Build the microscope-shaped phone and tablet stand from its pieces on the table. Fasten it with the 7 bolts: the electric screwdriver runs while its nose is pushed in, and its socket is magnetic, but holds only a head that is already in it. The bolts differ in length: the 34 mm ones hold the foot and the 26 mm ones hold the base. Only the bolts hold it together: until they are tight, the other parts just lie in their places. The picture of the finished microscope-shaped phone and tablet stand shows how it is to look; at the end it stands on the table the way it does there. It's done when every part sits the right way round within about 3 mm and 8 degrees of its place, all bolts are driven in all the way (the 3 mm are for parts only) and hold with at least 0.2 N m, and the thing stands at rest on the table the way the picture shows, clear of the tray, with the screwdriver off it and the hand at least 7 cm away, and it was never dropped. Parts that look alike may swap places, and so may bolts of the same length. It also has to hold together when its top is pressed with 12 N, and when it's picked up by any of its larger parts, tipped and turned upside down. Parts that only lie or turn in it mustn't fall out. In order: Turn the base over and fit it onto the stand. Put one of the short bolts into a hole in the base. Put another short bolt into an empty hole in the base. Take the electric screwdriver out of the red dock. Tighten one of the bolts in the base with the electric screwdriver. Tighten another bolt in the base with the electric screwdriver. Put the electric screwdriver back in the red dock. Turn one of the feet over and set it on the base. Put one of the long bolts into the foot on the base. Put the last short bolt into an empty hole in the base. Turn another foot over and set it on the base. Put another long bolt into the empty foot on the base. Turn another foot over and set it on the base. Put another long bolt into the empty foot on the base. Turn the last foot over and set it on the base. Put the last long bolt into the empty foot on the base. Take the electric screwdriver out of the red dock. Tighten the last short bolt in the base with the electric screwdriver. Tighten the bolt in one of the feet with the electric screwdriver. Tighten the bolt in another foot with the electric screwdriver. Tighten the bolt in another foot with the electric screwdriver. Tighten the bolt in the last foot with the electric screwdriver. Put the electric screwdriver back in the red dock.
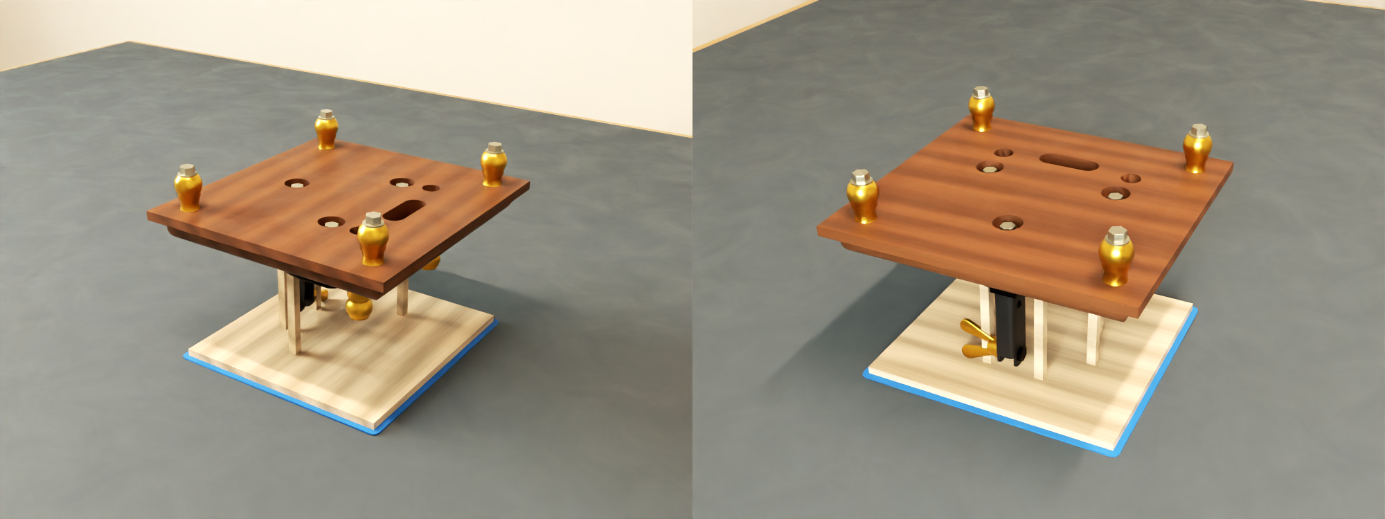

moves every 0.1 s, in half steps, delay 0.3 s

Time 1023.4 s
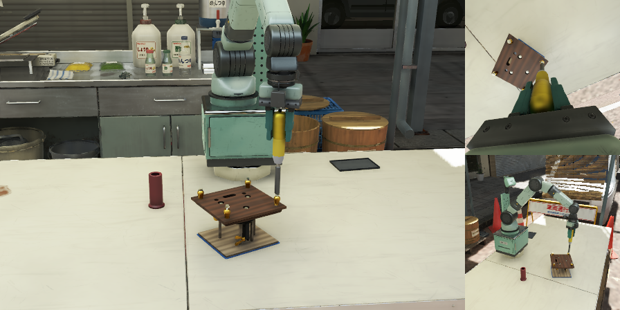C519 R533608583499600499597501478034e518513654

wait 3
R500504500
R500500500
R500496500
R499494502
R500492500
R500488500
R500488500
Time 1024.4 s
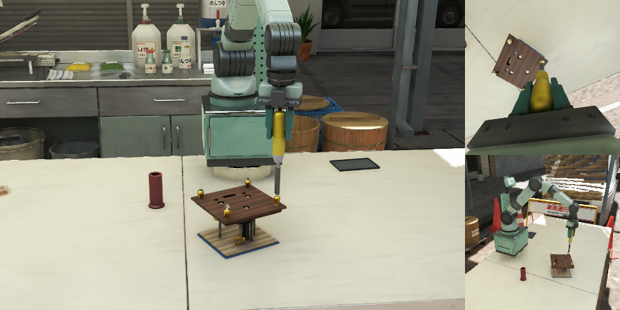C519 R533608583499600499597500478034e518512654

R500488500
R500490500
hold
hold
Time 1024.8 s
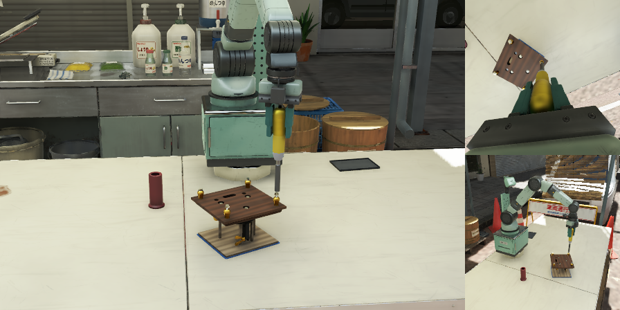C519 R532606583500600499598500478034e517512655

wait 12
R500496500
R500490500
R496486500
R489486499
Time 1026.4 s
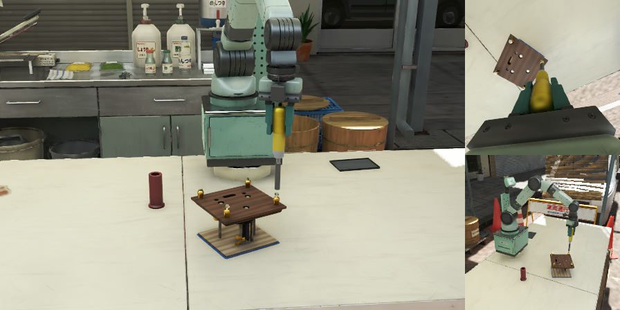C519 R532605583500600499598500478034e517511656

R480494498
R478502499
R479506500
R488506498
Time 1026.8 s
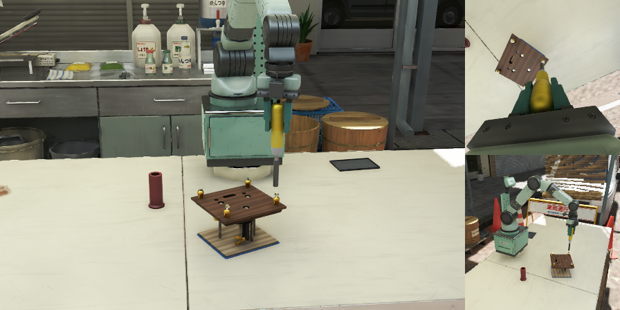C519 R531603583500600499598500478034e517511656

R494504499
R497502498
R498500499
hold
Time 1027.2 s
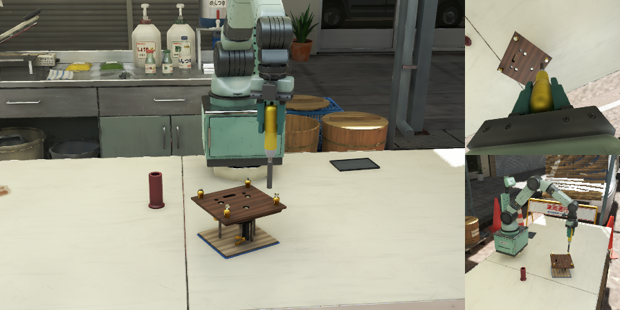C519 R527604582500600499598500478034e515511656

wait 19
R503498499
R504500500
R508500502
R511500501
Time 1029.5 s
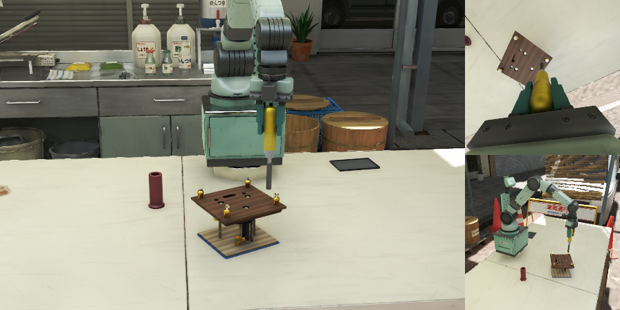C519 R527605582500600499598500478034e515511656

R511500501
R509502500
R511502501
R511502501
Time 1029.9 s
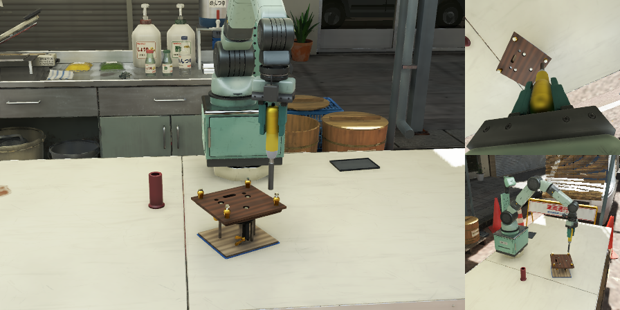C519 R529605583500600499597500478034e516511656

R511500501
R509502500
R507504499
R504504500
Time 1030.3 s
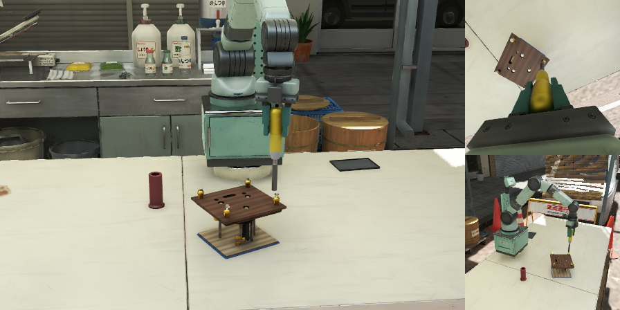C519 R531606583500600499598500478034e517511655

R502504501
R500504500
R500504500
R500502500
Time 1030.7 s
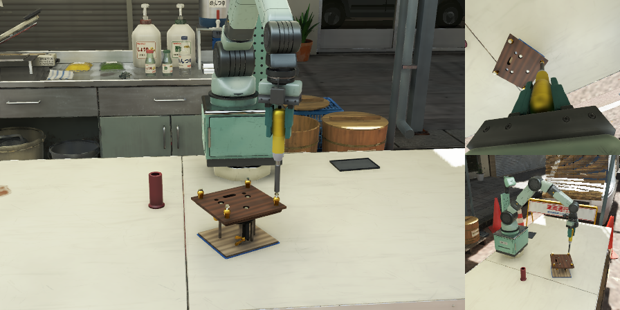C519 R532607583500600499598500478034e517512655

R500502500
R500498500
hold
hold
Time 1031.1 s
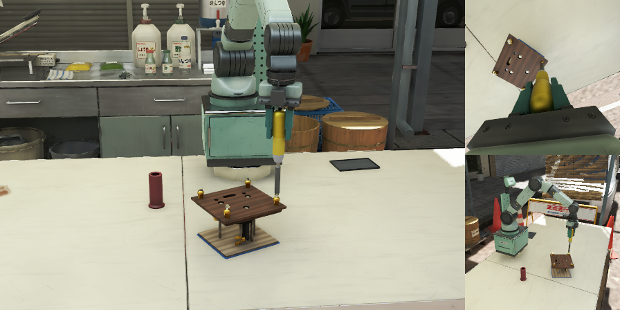C519 R532608583500600499598500478034e518512655

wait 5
R500500500
R498504499
R498508499
R500510500
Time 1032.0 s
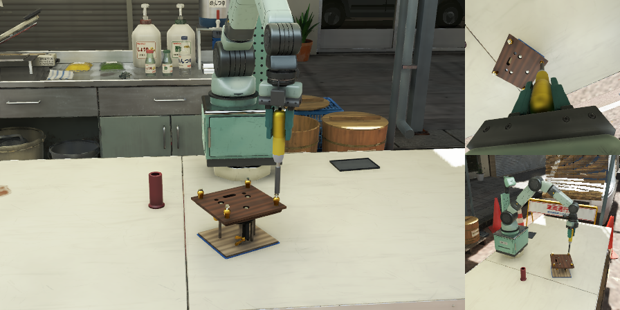C519 R532608583500600499598500478034e517512655

hold
hold
hold
hold
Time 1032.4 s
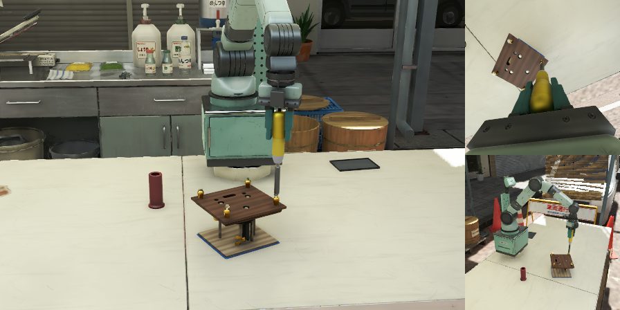C519 R532608583499600499598500478034e518512654

R502508501
hold
R497506501
hold
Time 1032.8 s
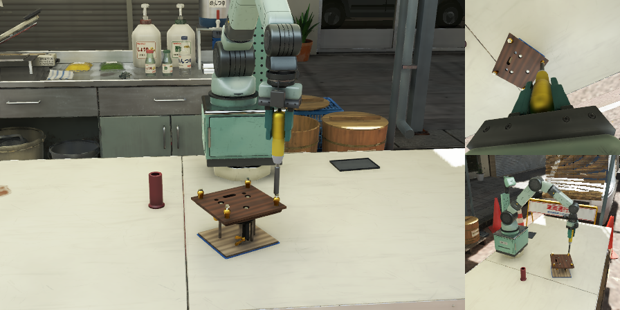C519 R532608583499600499597501478034e518512654

hold
R503508502
R502508501
hold
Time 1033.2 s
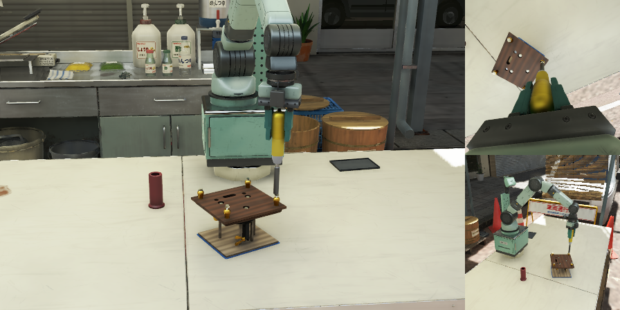C519 R532608582499600498597501478034e518512654

hold
hold
hold
R500508500
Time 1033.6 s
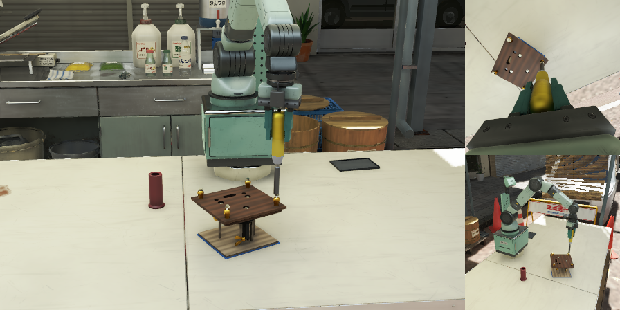C519 R532608582499600498597501478034e518512654

hold
hold
hold
hold
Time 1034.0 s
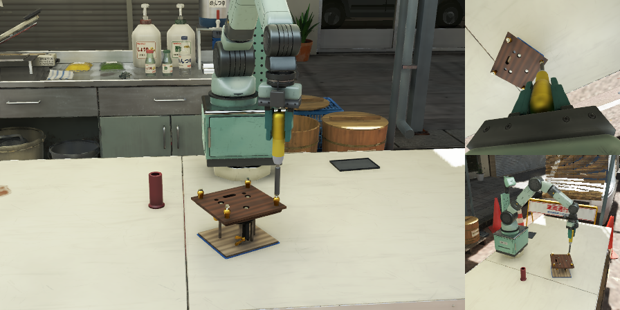C519 R532608582499600497597500478034e518512655

hold
hold
hold
hold
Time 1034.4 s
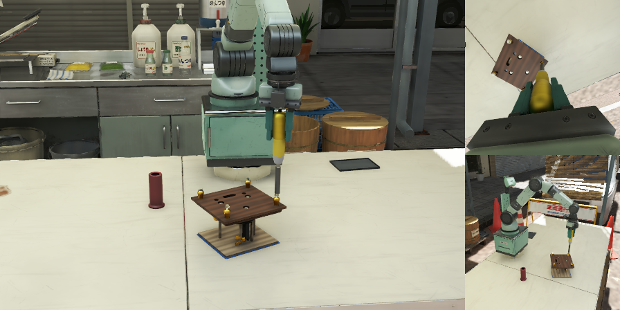C519 R533608583500600499598500478034e517513654

hold
hold
hold
R497504498
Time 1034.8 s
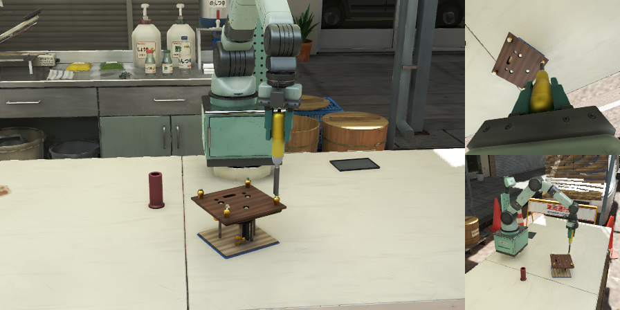C519 R532608582499600498597501478034e518512654

R496500503
R502498505
R503496504
R502492501
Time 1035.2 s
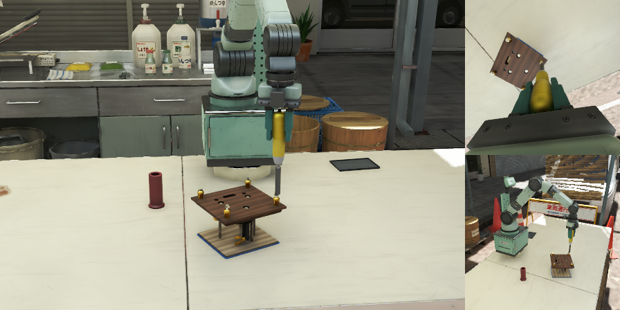C519 R532608582500600497597499478034e517512655

R501488498
R501488498
R500490500
R499492502
